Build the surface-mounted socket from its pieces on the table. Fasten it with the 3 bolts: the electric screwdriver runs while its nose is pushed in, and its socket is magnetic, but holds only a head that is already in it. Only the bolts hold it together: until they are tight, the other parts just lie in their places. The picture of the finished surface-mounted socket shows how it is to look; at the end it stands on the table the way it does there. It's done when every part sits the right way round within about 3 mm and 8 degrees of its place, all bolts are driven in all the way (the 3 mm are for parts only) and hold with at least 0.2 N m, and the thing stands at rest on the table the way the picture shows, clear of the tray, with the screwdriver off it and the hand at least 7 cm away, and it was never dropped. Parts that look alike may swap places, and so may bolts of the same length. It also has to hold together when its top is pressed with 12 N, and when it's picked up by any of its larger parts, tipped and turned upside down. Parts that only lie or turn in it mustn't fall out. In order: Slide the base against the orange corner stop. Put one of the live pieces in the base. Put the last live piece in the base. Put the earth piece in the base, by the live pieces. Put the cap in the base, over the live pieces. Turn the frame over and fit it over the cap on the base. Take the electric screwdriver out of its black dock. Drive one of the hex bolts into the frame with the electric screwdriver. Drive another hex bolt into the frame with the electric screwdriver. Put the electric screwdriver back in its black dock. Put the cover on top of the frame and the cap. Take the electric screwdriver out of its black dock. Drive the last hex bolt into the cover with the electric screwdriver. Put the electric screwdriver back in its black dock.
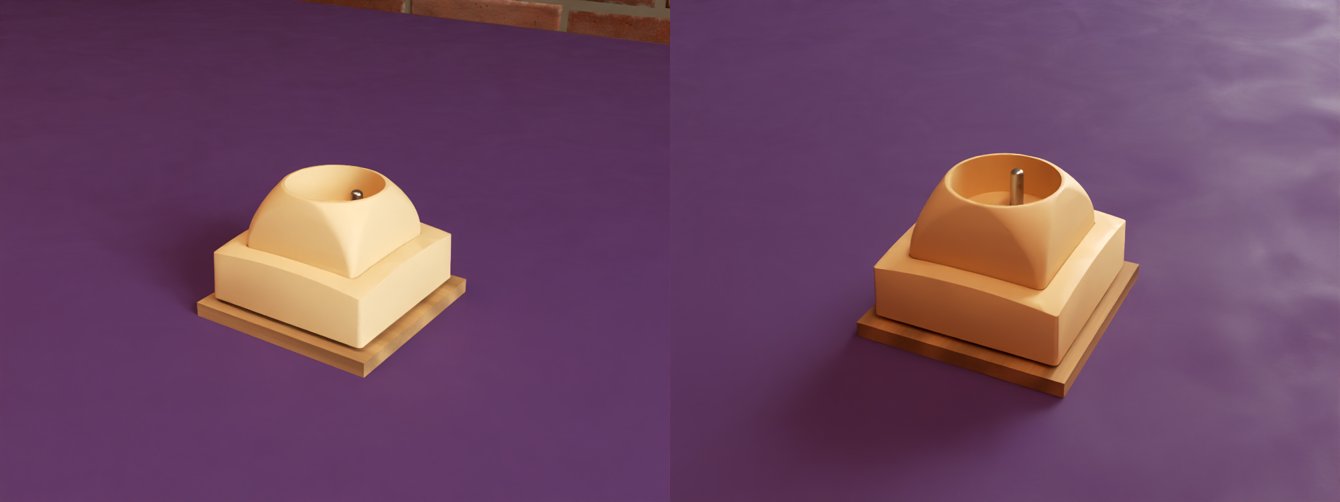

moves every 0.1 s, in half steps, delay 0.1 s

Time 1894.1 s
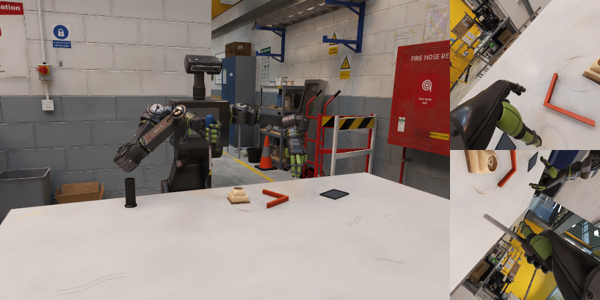C511 R487551544514525404597515518000t565596579i521536580m505534578r488532573l472542573e399578584 L571588586500600500491500600096t515511623i523396625m506396625r490460566l479460560e597550681

hold
L499496503
hold
B497495500
B492487500
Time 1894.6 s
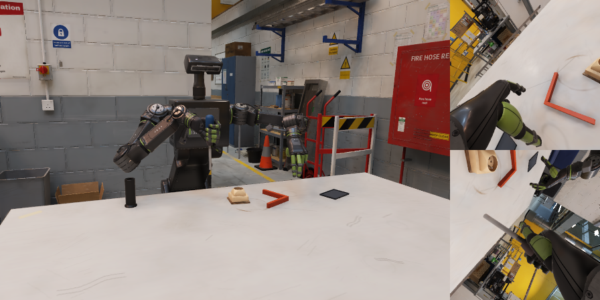C511 R487551544514525404597515518000t565596579i521536580m505534578r488532573l472542573e398578584 L571588586500600500491500600096t515511623i523396625m506396625r490460566l479460560e597549681

L493496503499498498500 B486477500
B480468500
B475459500
B471453500
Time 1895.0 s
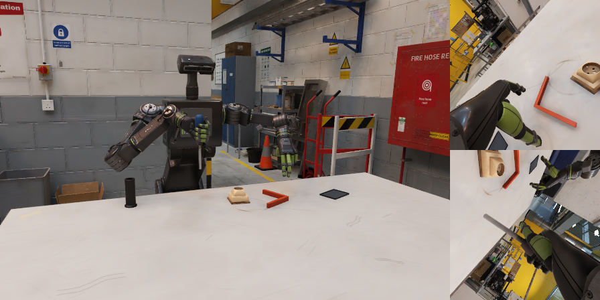C511 R472551547514525404597515518000t565596579i521536580m505534578r488532573l472542573e382578587 L556588589500600500490500600096t515511623i523396625m506396625r490460566l479460560e582549684

R498498501 B468449500
B466445500
B465443500
B465443500
